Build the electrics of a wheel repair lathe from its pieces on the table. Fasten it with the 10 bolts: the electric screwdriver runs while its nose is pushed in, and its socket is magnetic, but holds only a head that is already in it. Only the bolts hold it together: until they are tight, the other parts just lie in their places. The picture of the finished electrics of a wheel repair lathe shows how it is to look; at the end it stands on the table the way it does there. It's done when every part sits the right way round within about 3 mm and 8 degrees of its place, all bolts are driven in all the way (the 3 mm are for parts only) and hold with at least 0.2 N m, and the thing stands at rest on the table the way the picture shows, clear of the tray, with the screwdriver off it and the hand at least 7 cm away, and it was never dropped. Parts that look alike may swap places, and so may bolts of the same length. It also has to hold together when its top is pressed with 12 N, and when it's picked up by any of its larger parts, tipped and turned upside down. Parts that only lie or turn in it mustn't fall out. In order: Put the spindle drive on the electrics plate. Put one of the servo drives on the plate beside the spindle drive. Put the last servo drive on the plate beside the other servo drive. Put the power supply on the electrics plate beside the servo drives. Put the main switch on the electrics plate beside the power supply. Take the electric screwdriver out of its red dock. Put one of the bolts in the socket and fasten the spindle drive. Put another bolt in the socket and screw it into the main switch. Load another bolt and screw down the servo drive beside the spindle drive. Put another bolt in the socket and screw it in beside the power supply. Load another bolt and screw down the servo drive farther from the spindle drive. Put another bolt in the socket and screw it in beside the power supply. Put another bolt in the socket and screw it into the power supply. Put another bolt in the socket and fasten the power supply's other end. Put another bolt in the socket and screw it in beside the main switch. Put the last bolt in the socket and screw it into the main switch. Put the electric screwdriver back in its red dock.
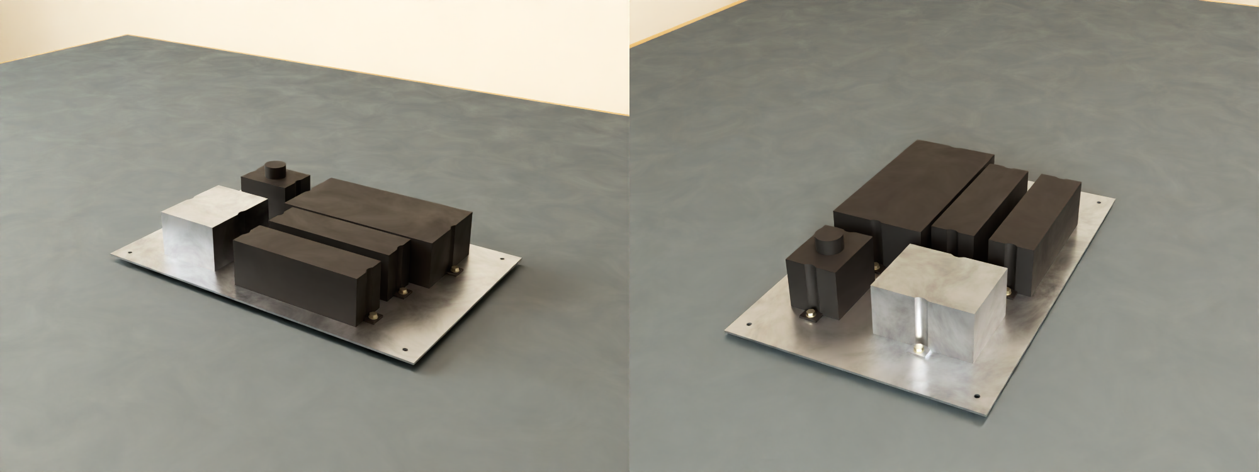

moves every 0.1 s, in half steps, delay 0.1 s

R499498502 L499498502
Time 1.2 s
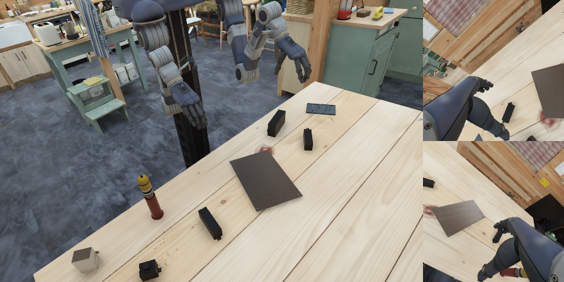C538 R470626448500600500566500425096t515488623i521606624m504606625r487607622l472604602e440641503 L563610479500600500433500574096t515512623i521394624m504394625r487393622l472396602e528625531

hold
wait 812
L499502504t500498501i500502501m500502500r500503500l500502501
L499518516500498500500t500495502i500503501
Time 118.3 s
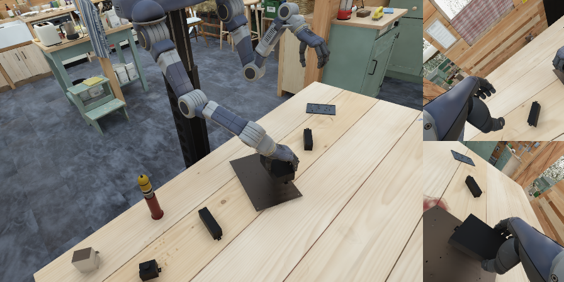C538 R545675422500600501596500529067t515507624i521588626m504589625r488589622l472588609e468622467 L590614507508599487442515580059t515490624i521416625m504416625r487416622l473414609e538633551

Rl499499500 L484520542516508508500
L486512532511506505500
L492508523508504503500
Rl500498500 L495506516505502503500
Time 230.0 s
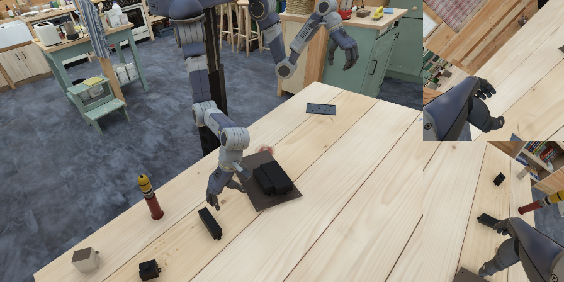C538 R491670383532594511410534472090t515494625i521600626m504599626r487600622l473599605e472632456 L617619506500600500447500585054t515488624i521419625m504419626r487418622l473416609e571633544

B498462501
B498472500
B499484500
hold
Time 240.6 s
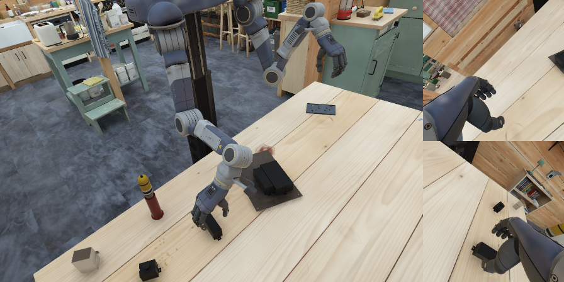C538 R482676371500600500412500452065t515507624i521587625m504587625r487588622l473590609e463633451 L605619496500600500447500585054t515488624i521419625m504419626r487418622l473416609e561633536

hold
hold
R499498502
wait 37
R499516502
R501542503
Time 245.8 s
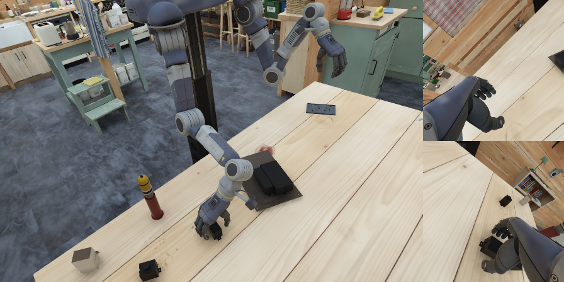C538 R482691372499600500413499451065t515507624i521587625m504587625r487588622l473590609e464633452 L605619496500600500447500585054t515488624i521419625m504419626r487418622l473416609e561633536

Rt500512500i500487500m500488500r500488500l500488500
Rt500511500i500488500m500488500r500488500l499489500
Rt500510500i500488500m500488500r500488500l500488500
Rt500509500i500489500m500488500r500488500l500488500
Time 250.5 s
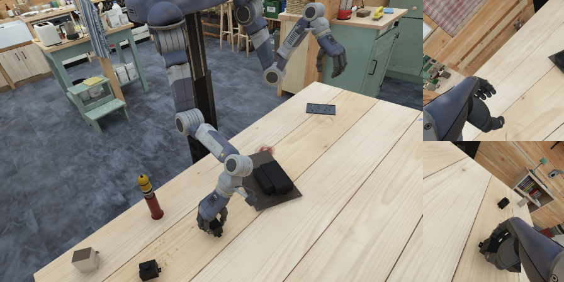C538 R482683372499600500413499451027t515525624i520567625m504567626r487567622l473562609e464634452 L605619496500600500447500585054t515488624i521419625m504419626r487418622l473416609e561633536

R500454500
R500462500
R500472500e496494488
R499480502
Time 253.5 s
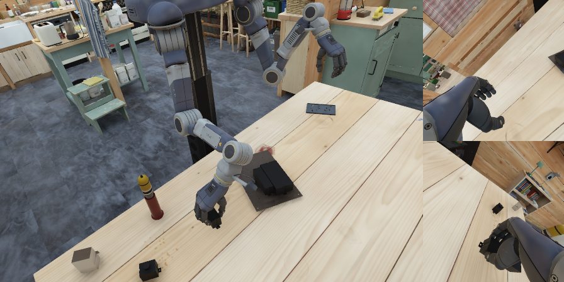C538 R482673371499600500413499451027t515524624i521567625m503567626r487567622l472562609e463633451 L605619496500600500447500585054t515488624i521419625m504419626r487418622l473416609e561633536

R528498530500508500500
R545500551500512500500
R558500564500516500500t499533488
R564500570500518500500
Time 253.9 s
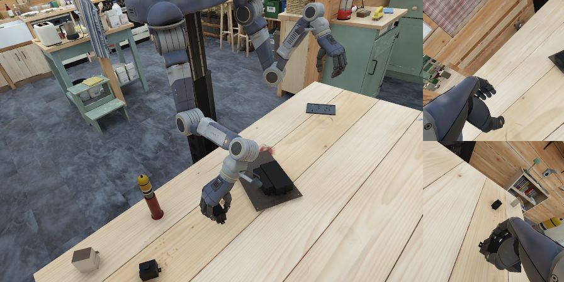C538 R490673379499600499410499457027t515524624i521567625m503567626r487567622l472562609e467633453 L605619496500600500447500585054t515488624i521419625m504419626r487418622l473416609e561633536

R564502573500518500500
R564502573501518498500t500533488
R567500573501518498500
R563498568500518500500
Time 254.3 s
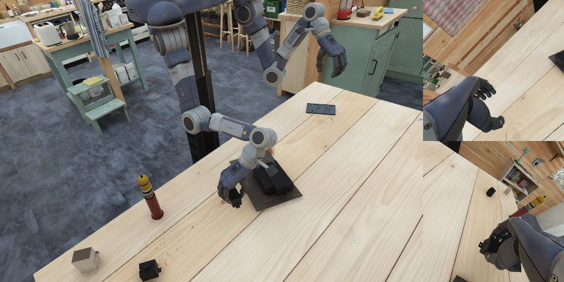C538 R504674394499600499405499470027t514524624i521566625m503567626r487567622l472562609e473633455 L606619496500600500447500585054t515488624i521419625m504419626r487418622l473416609e561633536

R555498558501516498500m501489496e552494527
R543498545501512498500e556496542
R532500535500508500500e547496538
R520498525500506500500e533494526
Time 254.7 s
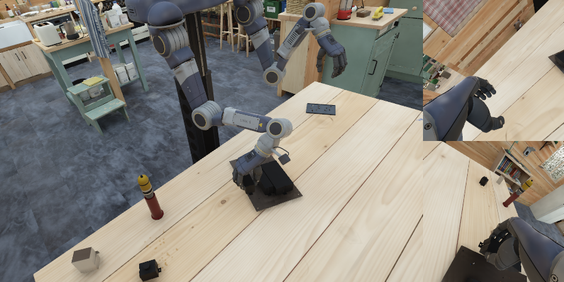C538 R515674405499600498402499480027t514524624i521566625m504567626r487567622l472562609e482632460 L606619496500600500447500585054t515488624i521419625m504419626r487418622l473416609e561633536

R512496515
R506496509e515496510
R504498505501502498500
R502498504i500483495
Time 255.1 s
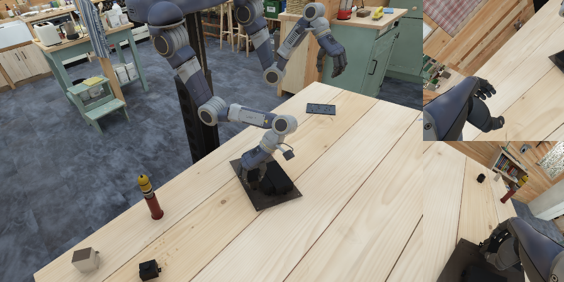C538 R518674409499600498402499482027t514524624i521566625m504567626r487567622l472562609e487631465 L606619496500600500447500585054t515488624i521419625m504419626r487418622l473416609e561633536

Rt501533488
hold
Rr500494498
hold
Rt500532489
R499498502
hold
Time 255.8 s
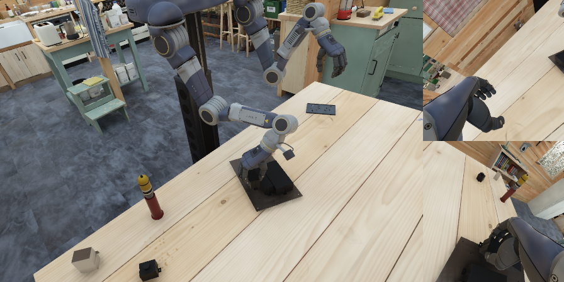C538 R519674409500600498401500483027t514524624i522566626m504567626r487567622l472563609e487631465 L606619496500600500447500585054t515488624i521419625m504419626r487418622l473416609e561633536

Rt501532488i499484495m501490496
hold
hold
Rt501533488
Ri499483495
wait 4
Ri499484495
Rt501532489
hold
hold
hold
Rt502532489
hold
Rr501494498
hold
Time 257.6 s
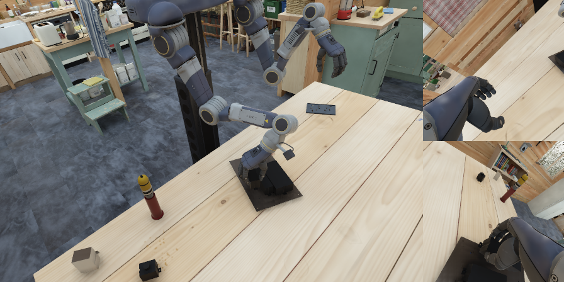C538 R519674409500600498401500483027t515524624i522566626m505567626r487567622l472562609e487631465 L606619496500600500447500585054t515488624i521419625m504419626r487418622l473416609e561633536

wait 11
R497502501502500501500
R493514500503500502500
R489526498505500503500
R493532500
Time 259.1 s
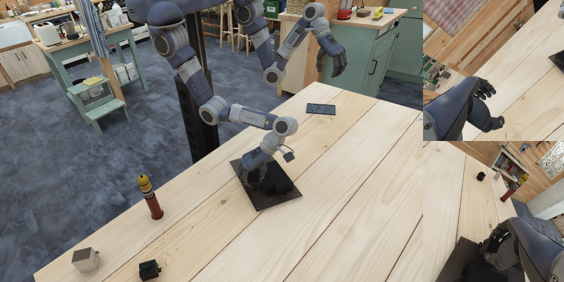C538 R518677409498600500401498483027t515524624i522566626m505567626r487567622l472562609e487631465 L606619496500600500447500585054t515488624i521419625m504419626r487418622l473416609e561633536

R496532502
R498528503
R498520503m500490496
R498514503
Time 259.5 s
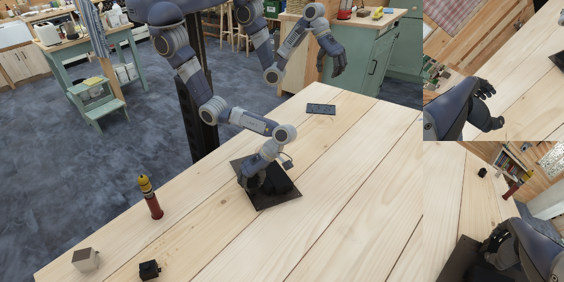C538 R518683409498600501401498483027t515524624i522566626m504567626r487567622l472562609e487631465 L606619496500600500447500585054t515488624i521419625m504419626r487418622l473416609e561633536

R499510502
R499506502
hold
R499500502t502532489
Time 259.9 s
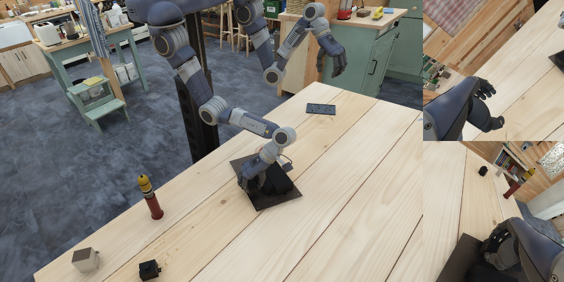C538 R518685409498600501401498483027t515524624i522566626m504567626r487567622l472562609e487631465 L606619496500600500447500585054t515488624i521419625m504419626r487418622l473416609e561633536

hold
hold
R498498499
hold
hold
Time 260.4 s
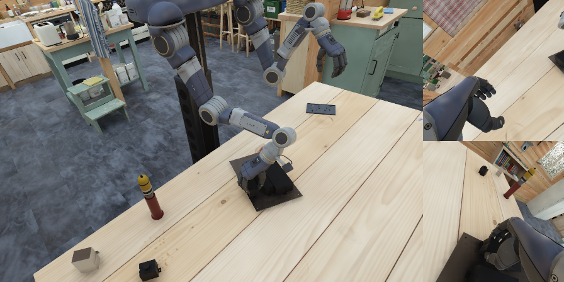C538 R518686409498600501401498483027t515524624i522566626m504567626r487567621l472562609e487631465 L606619496500600500447500585054t515488624i521419625m504419626r487418622l473416609e561633536

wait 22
Rr500495498
hold
hold
hold
hold
hold
hold
hold
Ri499483495
Ri499483494
hold
hold
Rt502533488
hold
hold
Ri499482494m500489496
R499498502
R501502503497500498500
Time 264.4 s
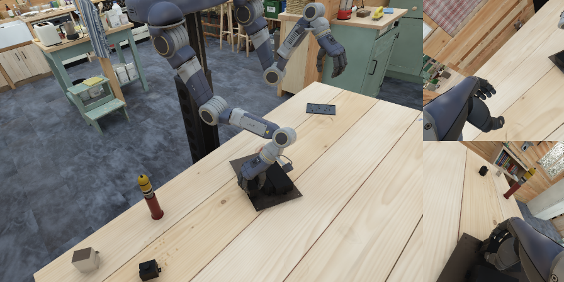C538 R518686409498600501401498483027t515524624i522566625m504566626r487567621l472562609e487631465 L606619496500600500447500585054t515488624i521419625m504419626r487418622l473416609e561633536

R501506503
R499508502498500499500
R499506502
hold
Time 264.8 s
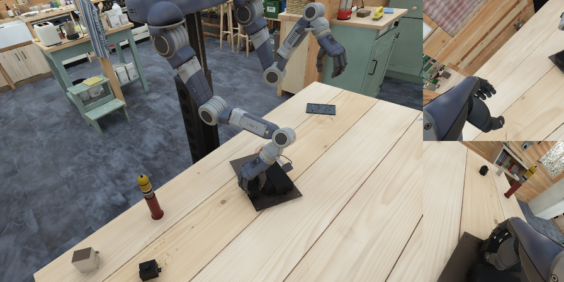C538 R518687409499600499401499483027t515524624i522566625m504566626r487567621l472562609e487632465 L606619496500600500447500585054t515488624i521419625m504419626r487418622l473416609e561633536

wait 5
Rr501496499
Rt502531490i498484495m501490496
Rt500523493i499488496m501492497r501497499
Rt500517496i499491498m500494498
Rt499514497i500493498m500495498r500498499l501500500
Rt499511497i500494498m500496498
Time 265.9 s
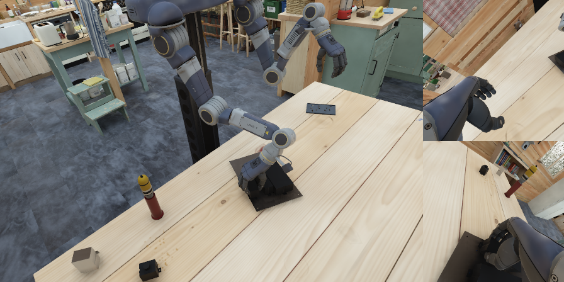C538 R518688409499600499401499483029t515523625i521566625m504567626r488567621l473562609e487632465 L606619496500600500447500585054t515488624i521419625m504419626r487418622l473416609e561633536

R497498501500502500500t499510498i500495499r500499500
R499498502500504500500t499509498i500496499
R500498500500506500500t500508499m500497499l499500500
R500498500500506500500i500497499
R499498502500502500500t501508499
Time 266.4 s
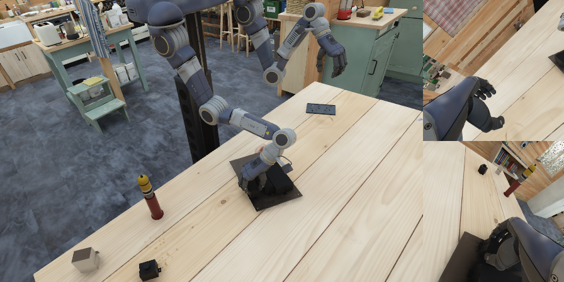C538 R518687409499600499401499486030t514522625i521566625m504567625r488567622l473563609e488631465 L606619496500600500447500585054t515488624i521419625m504419626r487418622l473416609e561633536

R499498502498496499500t501508499
R499498502498492499500
R497498501500492500500t501507499
R498498499500494500500
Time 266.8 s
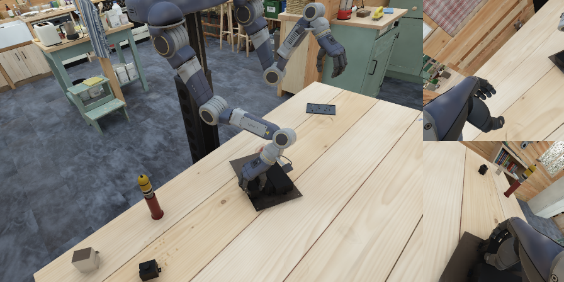C538 R519687409499600499401499483030t515522625i521566625m504567625r488567622l472562609e487632466 L606619496500600500447500585054t515488624i521419625m504419626r487418622l473416609e561633536

R500498500500496500500
R499500502
R497502501500504500500
hold
